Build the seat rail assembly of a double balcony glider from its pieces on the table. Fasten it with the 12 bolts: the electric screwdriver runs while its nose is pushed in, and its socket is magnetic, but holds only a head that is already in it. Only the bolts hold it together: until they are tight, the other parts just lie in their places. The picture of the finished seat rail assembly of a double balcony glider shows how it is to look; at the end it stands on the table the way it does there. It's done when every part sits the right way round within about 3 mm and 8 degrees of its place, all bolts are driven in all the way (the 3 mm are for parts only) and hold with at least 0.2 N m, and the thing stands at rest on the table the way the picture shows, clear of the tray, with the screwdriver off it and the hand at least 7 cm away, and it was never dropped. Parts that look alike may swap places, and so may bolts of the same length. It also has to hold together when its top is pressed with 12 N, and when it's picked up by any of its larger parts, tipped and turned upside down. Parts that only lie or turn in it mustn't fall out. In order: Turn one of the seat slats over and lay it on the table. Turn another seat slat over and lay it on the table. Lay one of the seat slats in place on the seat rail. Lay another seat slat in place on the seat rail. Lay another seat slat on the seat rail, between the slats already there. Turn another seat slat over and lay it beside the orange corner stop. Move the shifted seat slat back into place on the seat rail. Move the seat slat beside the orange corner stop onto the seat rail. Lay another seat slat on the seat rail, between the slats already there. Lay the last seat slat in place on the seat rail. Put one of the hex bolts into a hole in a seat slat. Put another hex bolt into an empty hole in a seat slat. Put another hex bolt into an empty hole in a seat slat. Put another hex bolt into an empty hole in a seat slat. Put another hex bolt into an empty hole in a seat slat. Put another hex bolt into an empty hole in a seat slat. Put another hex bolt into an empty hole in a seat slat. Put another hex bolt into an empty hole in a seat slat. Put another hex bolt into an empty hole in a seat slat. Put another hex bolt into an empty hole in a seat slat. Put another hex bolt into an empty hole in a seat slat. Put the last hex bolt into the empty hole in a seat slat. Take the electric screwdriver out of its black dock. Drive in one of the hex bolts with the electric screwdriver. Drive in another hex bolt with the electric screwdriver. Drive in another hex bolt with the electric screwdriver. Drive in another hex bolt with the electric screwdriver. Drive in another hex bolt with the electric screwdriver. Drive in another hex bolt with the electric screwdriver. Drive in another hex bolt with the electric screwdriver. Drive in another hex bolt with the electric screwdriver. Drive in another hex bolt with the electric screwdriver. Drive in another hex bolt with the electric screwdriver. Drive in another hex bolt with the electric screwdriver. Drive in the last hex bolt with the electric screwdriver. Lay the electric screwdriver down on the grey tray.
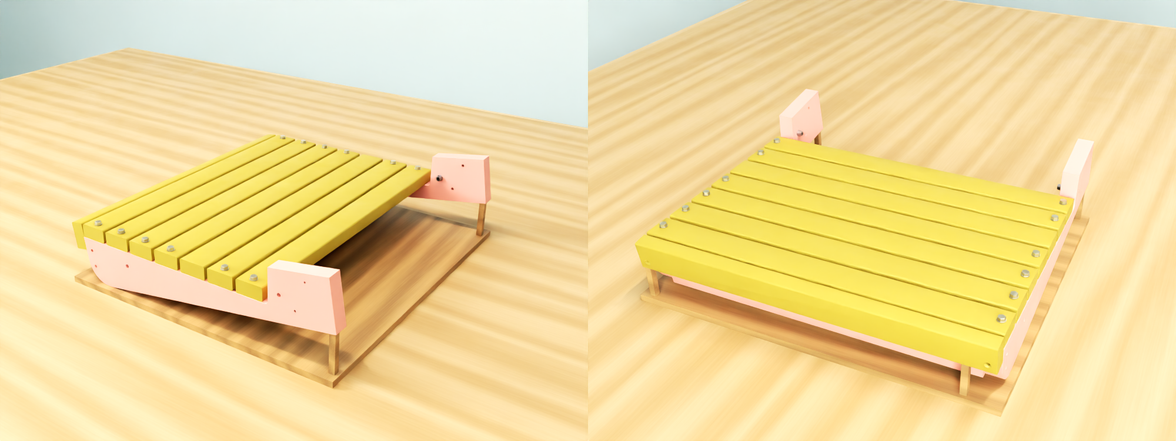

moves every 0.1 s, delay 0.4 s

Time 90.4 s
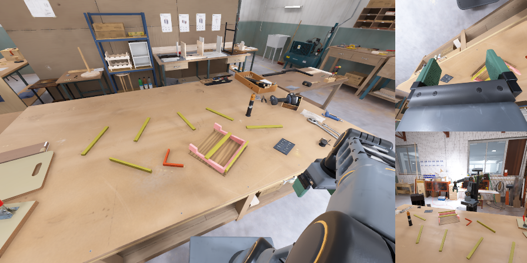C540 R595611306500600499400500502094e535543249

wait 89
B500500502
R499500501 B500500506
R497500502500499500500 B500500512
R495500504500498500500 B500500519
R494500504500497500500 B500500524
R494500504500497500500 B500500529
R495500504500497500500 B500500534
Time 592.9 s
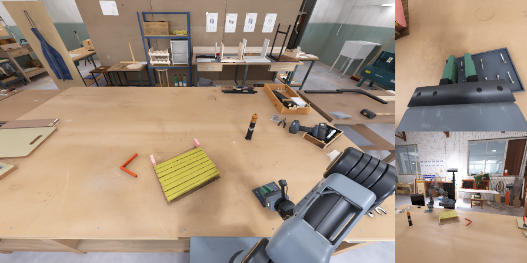C540 R589681345475544586596501527017e597575297

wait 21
R500500500500500500496
R499500500
R499501500
R499502500500500500506
R499503500500500500515
R499503500
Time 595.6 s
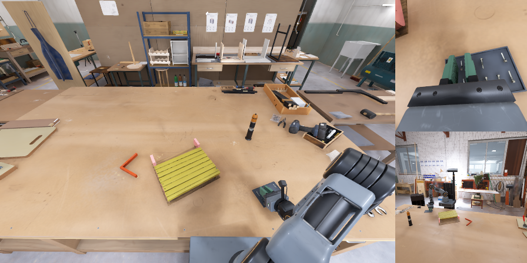C540 R589681345475544586596501527016e597575298

R500503501
R500504501
R500503500
R500501499500500500489
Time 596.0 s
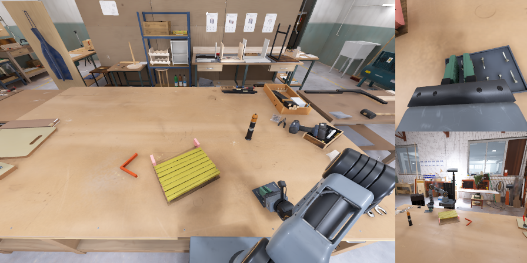C540 R589682345475544586596501527012e597576298

hold
hold
hold
hold
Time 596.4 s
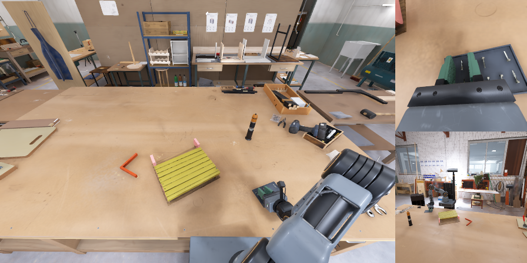C540 R589684345475544586596500527028e598577299

hold
hold
hold
hold
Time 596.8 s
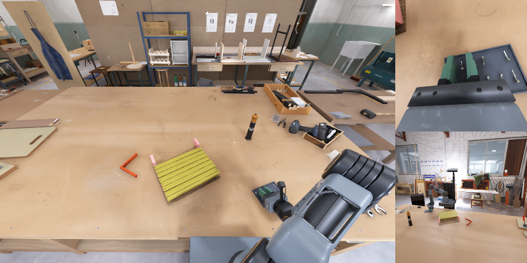C540 R589684345475544586596500527013e598577299

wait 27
R500501501500500500487
hold
hold
hold
hold
hold
R499500499
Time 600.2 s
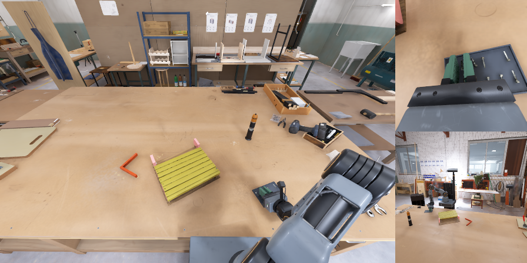C540 R589684345475544586596500527013e598577299

R499497499
R500493500
R499487502500499499500
R497484503501496497500
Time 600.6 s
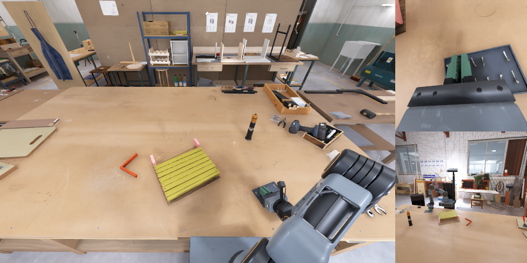C540 R589684345475544586596500527006e598577299

R493484504503491493500
R489487506505485489500
R487490507507480486500
R486493507508478484500
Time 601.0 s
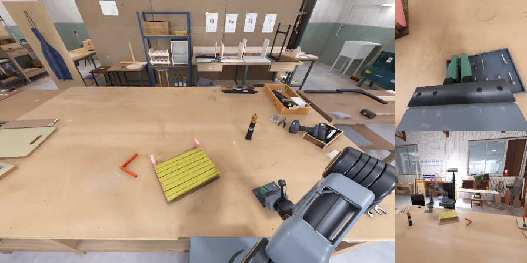C540 R588679345474544586595498530006e595572297

R486494506509477483500
R486494506510477484500
R486494507511477484500
R486494507511478484500
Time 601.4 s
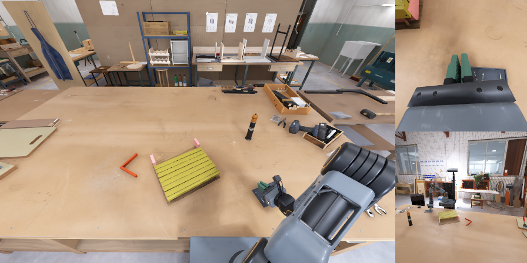C540 R584674348462543582584480550006e592569297

R485494507511478485500
R485494506511477485500
R486494507512477485500
R486494507513478486500
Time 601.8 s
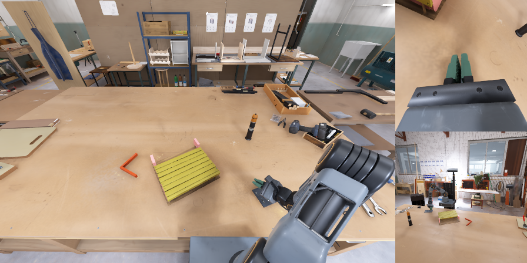C540 R577672351444543571550449570006e588568300

R486495507513477487500
R485495507513477487500
R486495507514477487500
R486495506514477487500
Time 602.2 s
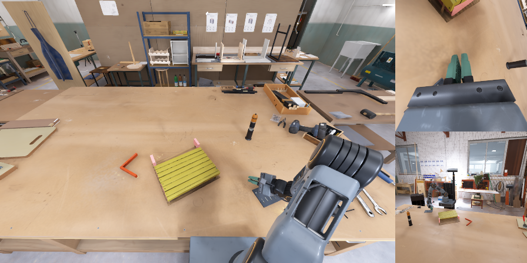C540 R571669354433545559516431571006e585567302

R487496506514477488500
R487496506514477489500
R487496506514477489500
R486496506515477489500
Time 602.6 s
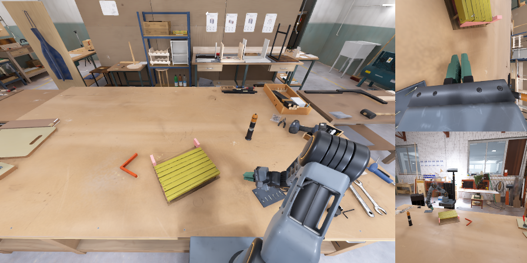C540 R564667357424550542474418551006e579566305

R486497506515477490500
R487496507515476490500
R487496507515476491500
R487496506514476491500
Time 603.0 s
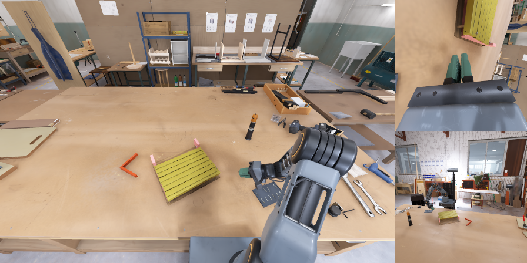C540 R559665360421556526448417518006e575566308

R487497507514476492500
R487497508515475492500
R487497508515475492500
R488497508515475493500
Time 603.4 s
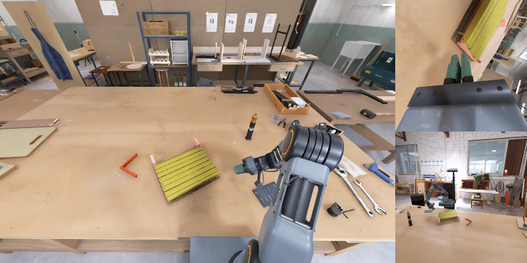C540 R553664363423563510437425479006e569565310

R488497507515475493500
R488497507514475494500
R488497508514474494500
R488498508514474494500
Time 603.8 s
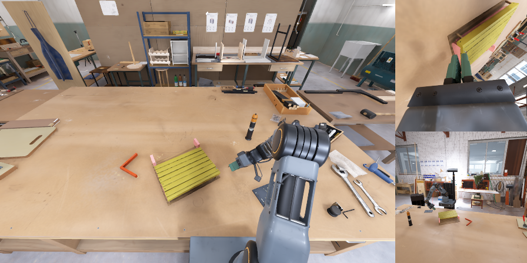C540 R548662366429571497445442440006e564565312

R488498508513474494500
R488498508513475494500
R488499508513474495500
R489498508513474495500
